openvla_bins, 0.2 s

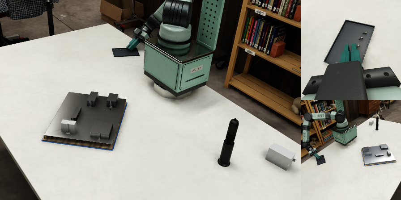R -120 -304 2019, -65 75 -14, -66 -47 59, 6. Camera 1687, 7 -82 -57

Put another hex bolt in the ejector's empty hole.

128 123 125 128 128 128 10
